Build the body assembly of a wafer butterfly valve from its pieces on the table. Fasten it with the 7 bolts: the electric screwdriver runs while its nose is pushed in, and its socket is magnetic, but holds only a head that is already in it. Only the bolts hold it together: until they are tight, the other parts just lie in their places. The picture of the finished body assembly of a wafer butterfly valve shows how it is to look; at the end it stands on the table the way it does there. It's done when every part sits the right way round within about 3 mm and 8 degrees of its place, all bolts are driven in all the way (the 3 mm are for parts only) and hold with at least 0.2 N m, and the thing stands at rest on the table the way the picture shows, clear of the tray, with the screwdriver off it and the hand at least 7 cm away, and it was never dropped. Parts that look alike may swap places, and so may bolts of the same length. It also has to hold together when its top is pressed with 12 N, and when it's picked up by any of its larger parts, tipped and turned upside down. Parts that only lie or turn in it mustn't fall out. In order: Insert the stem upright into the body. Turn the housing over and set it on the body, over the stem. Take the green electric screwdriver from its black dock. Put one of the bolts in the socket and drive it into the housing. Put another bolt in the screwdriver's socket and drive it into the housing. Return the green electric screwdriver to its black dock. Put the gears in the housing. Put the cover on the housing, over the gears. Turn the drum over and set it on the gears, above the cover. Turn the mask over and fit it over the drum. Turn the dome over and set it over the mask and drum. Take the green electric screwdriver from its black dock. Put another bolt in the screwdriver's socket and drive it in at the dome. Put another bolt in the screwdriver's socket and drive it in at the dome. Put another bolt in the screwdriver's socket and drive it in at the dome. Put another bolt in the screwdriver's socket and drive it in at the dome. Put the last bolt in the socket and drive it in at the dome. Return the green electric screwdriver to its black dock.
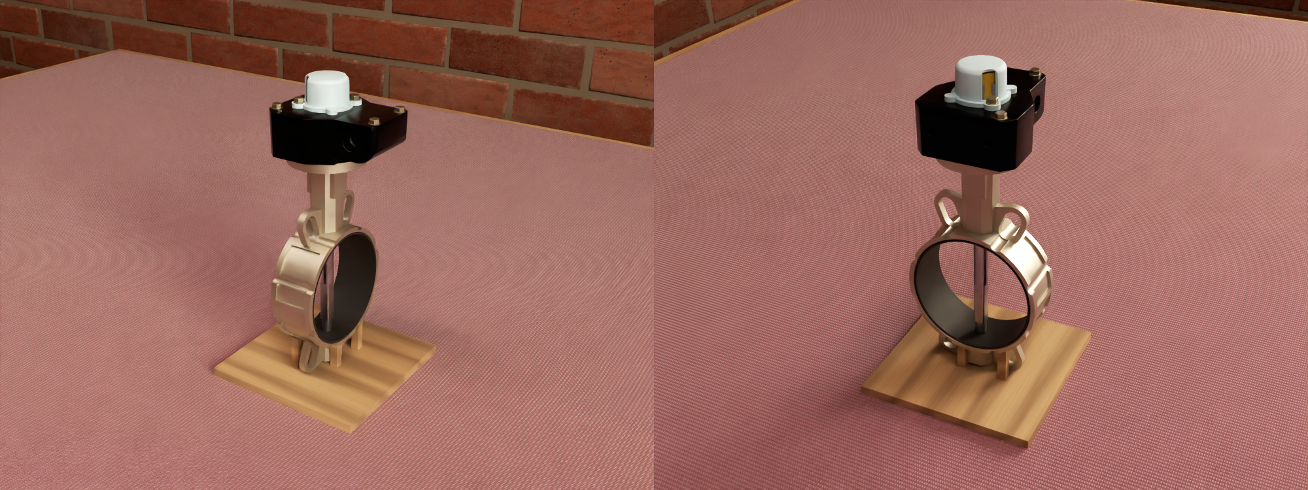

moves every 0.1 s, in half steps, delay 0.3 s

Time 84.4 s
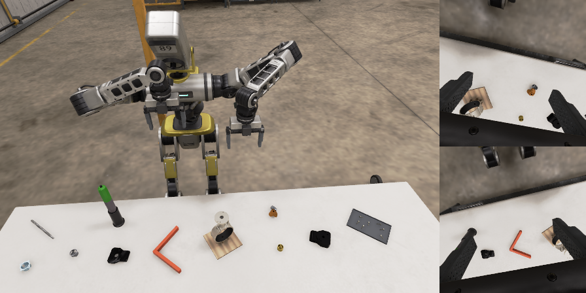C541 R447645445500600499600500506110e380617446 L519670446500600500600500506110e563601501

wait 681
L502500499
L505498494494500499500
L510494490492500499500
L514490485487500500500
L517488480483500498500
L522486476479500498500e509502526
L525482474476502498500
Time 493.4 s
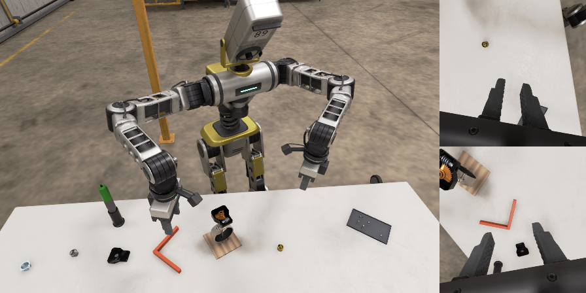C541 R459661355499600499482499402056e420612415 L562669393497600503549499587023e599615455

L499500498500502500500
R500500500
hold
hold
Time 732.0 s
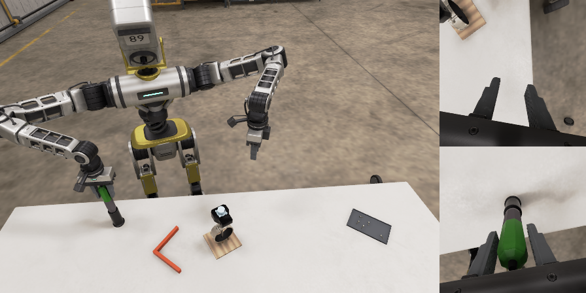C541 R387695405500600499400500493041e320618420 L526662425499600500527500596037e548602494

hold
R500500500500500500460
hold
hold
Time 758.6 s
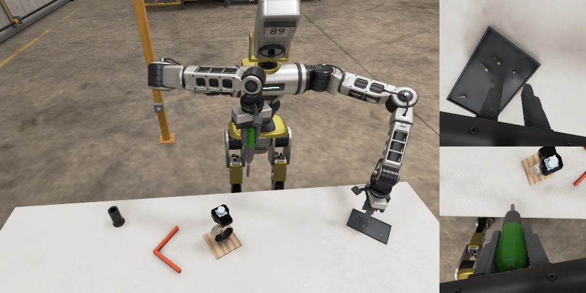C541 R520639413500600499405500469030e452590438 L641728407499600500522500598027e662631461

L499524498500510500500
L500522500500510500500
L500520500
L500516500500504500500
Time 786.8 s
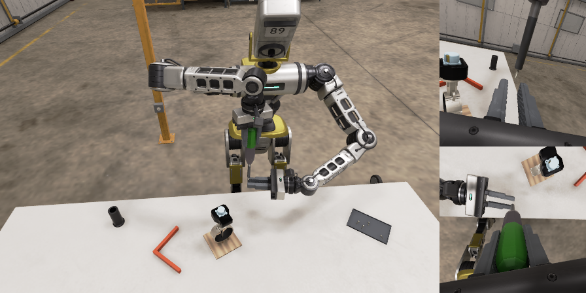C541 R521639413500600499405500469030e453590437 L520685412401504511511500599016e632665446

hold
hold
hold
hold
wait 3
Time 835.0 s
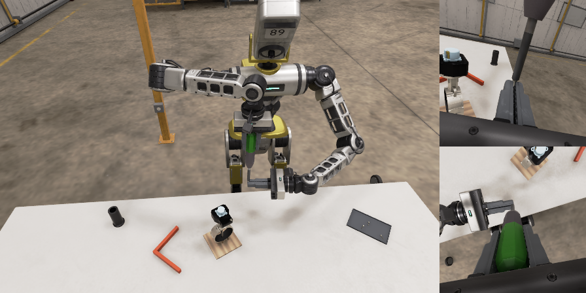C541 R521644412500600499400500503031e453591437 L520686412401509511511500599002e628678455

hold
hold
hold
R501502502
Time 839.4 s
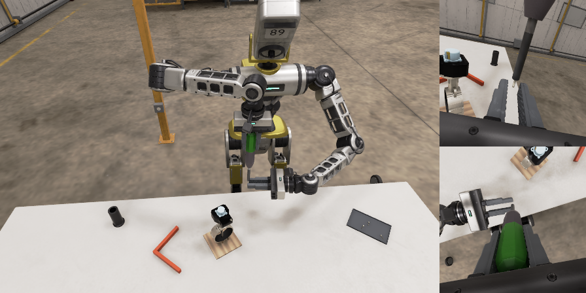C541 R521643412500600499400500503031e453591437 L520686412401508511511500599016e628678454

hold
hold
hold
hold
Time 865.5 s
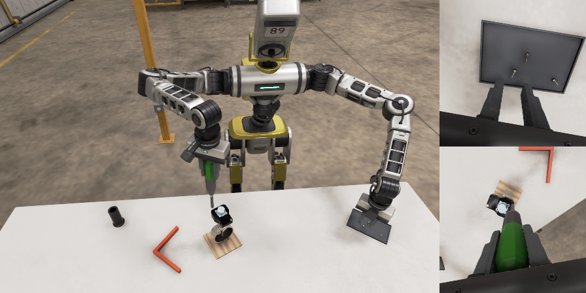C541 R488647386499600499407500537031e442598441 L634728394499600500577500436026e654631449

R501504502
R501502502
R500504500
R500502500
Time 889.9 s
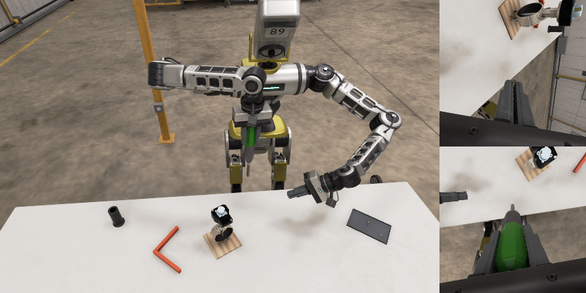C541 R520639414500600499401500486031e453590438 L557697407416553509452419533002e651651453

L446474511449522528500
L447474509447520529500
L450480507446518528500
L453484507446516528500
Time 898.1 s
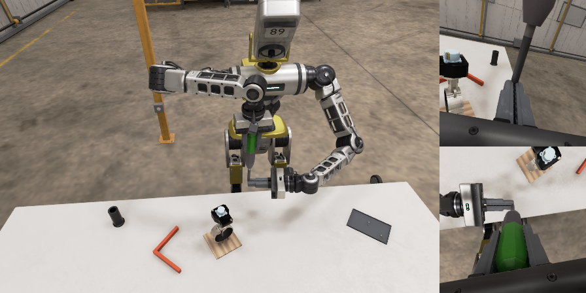C541 R521644412500600499401500486031e453592436 L520685412401509512512500599002e627678455

R500498500
hold
hold
hold
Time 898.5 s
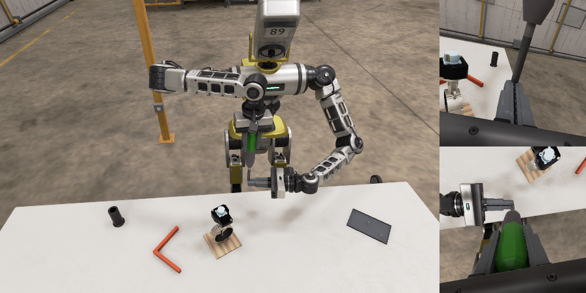C541 R521643412499600499401499486031e453591437 L520685412401508512512500599001e627678455

hold
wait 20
L500500500500500500514
L500500500500500500508
hold
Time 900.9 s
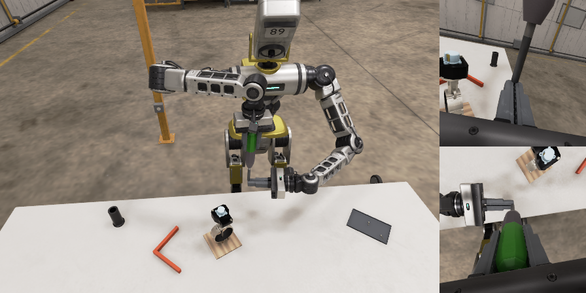C541 R521643412500600499401499486031e453591437 L520685412401508512512500599001e627678455

hold
R500496500 L500500500500500500507
R500494500
R500490500
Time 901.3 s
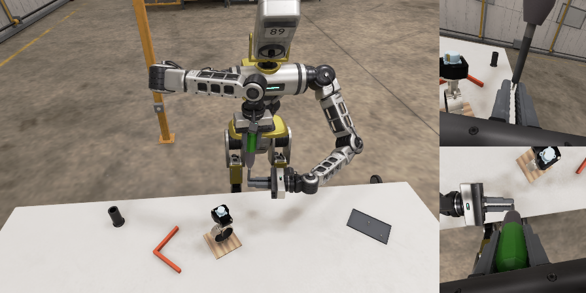C541 R521643413500600499401500486031e453592437 L520685412401508512512500599009e627678455

R500484500
R501480502
R501480502
R500484500
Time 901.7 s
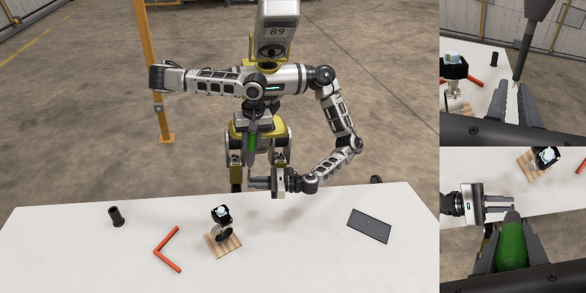C541 R521642412500600499401500486031e453591437 L520685412401508512512500599016e627678455

R500490500
hold
hold
hold
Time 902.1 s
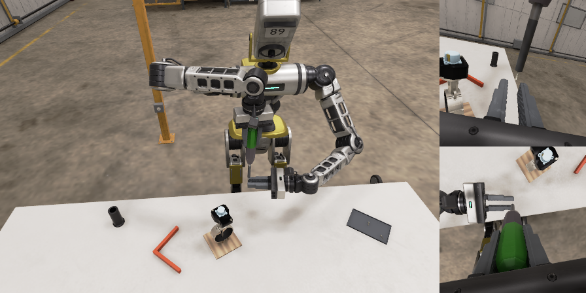C541 R521639413500600499401500486031e454590437 L520685412401508512512500599016e627678455

hold
hold
hold
hold
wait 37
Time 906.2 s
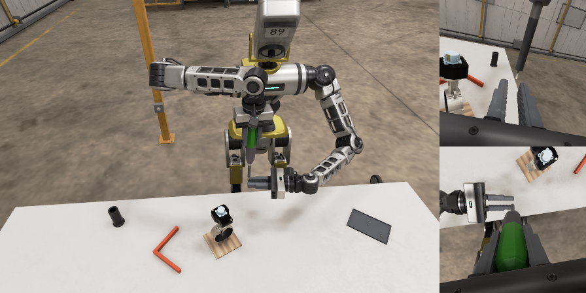C541 R521639413500600499401500486031e454590437 L520685412401508512512500599016e627678455

hold
hold
hold
hold
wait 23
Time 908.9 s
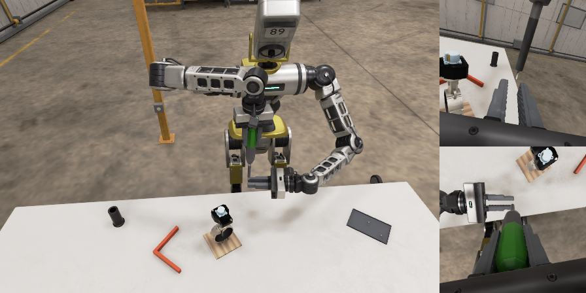C541 R521639413500600499401500486031e454590437 L520685412401508512512500599016e627678455

hold
hold
hold
hold
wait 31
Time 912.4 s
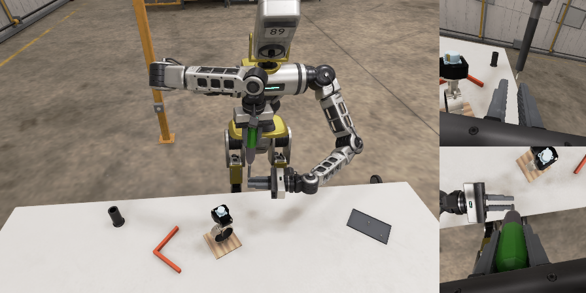C541 R521639413500600499401500486031e454590437 L520685412401508512512500599016e627678455

hold
hold
hold
hold
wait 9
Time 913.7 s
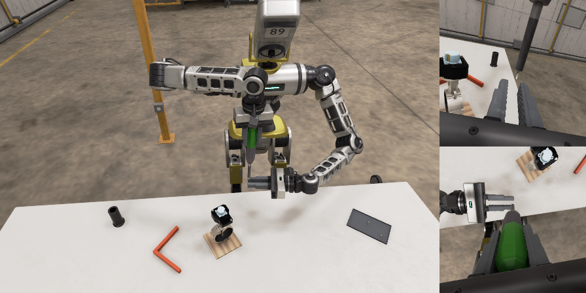C541 R521639413500600499401500486031e454590437 L520685412401508512512500599016e627678455

hold
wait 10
R492498486500506500500 L510500500
R481498467500516500500 L525498497502500499500
R471498447500524500500e493500500 L538500494509500496500
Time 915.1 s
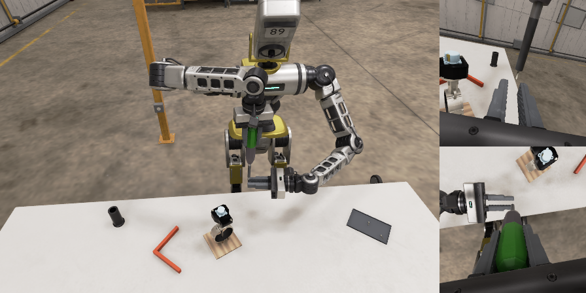C541 R521639413500600499401500486031e454590437 L520685412401508512512500599016e627678455

R464496435500532500500 L550504493516498491504
R459494428500538500500 L555508494526496485500
R454496422498540501500 L555514494539494481500
R452496419498540501500 L552516493548492477500
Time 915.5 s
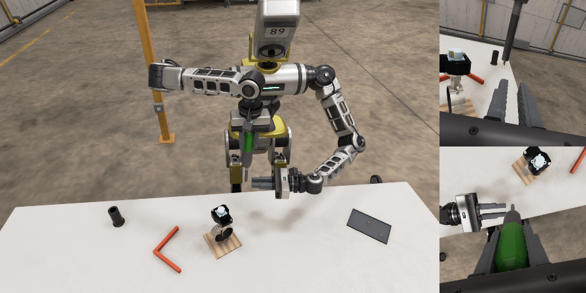C541 R517639406500600500400500497031e453590437 L525685411401509512512497599016e630677456

R454498417500540500500 L552518493553488473500
R458500427499538498500 L554520495554486472500
R464504437497532500500 L554520495554484472500
R473508453498524501500 L554520495553482473503
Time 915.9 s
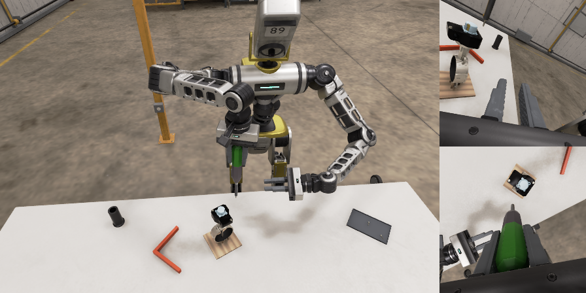C541 R507638389499600500404500527031e453592436 L537688410403519511505469595020e639670456

R483514468498516501500 L554520492553478473500e530456497
R491516482498508501500 L554520492553476473497
R496516495500504500500 L555520494550474473500
R500510500 L556522496550472473500
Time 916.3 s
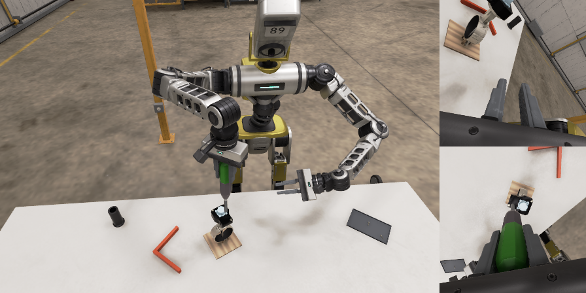C541 R499640374500600500414500551031e457595432 L550693409408536511481431570023e649659456

R501502502 L555520494550470473500
R501498502 L555520494547468473500
L555520494545466474500
L554518495545466474504
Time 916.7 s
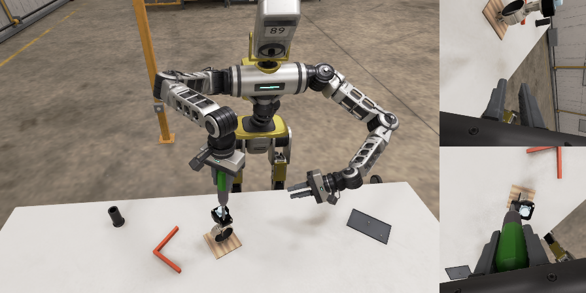C541 R498643373500600499415500553031e457596431 L561697407413549509458418539019e653653456

L555520494543464473500
L557520493543460473500
L557520493540458473500
L557520493538458474500
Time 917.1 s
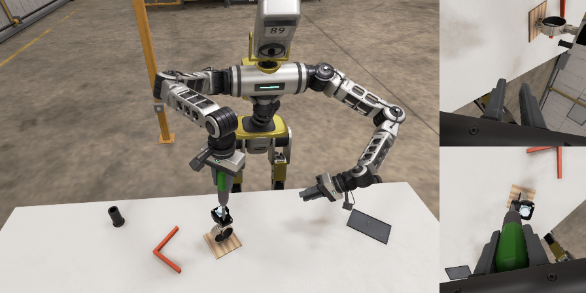C541 R498643373500600499415500553031e457596431 L573701406422562509437422496023e656646457

L557520493537456475500
L557518493534454475503
L555518494534452475500
L555518494531450475496e504476499
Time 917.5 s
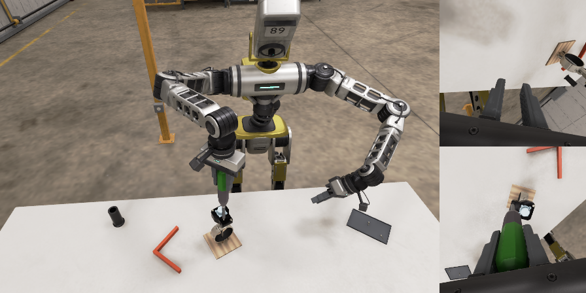C541 R498643373500600499415500553031e457596431 L585705404433574507432443454023e659641458

L555518494529450476497
L557516493527448475500
L558518494527448475500
L557518493522446476500
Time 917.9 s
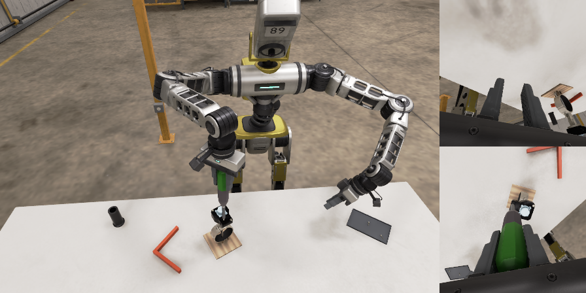C541 R498643373500600499415500553031e457596432 L597710403446584505447471420022e660636458

L555518494519446476500
L557518493518444477500
L558518492518444477505
L557518493515444476500
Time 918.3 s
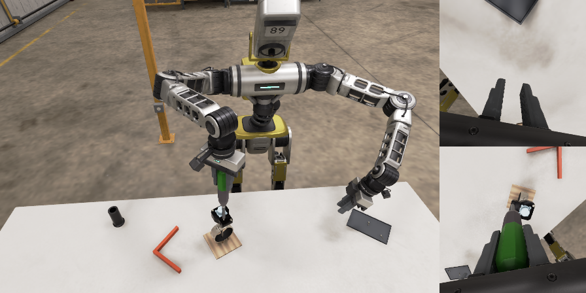C541 R498643373500600499415500553031e457596431 L610714401460592504481495402023e660633459

L556516491511442477500
L555516494509440478500e499488496
Re502496503 L558516494506440478497
L552514493505444479500
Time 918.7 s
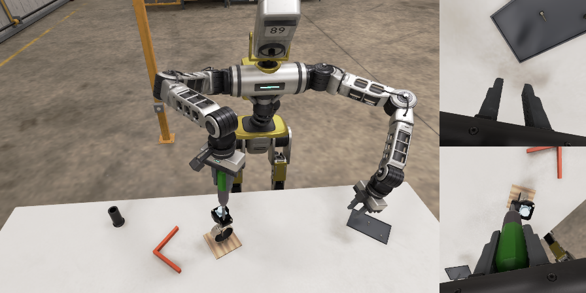C541 R498643373500600499415500553031e457596431 L623718400475597502523508403028e660632458

L548516494503450480500
L540522497501460484500
L528524497500470490500
L517524500501482494500
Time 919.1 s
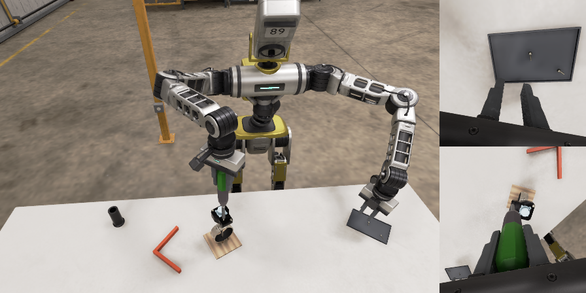C541 R498643373500600499415500553031e457596432 L635721398491600500564506423025e660629457

L507522500
L504514499499498498500
L500506500
hold
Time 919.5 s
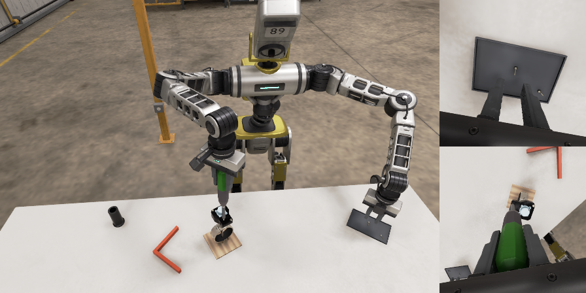C541 R498643373500600499415500553031e457596432 L641726398499600500581501441025e658631455

hold
hold
hold
hold
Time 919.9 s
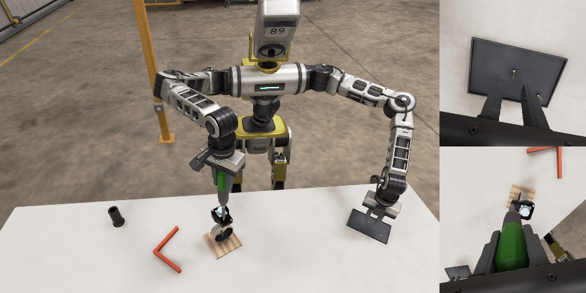C541 R498643373500600499415500553031e457596432 L642728397500600500581500442025e658632455

hold
hold
hold
hold
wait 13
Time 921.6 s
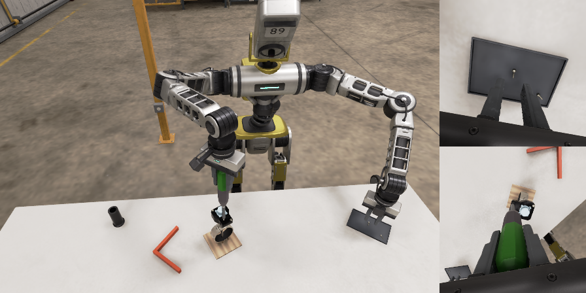C541 R498643373500600499415500553031e457596432 L642728397500600500581500441025e658632455

hold
hold
hold
hold
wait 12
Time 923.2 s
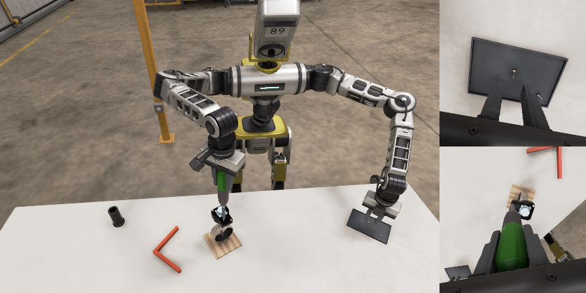C541 R498643373500600499415500553031e457596432 L642728397500600500581500441025e658632455

hold
hold
hold
hold
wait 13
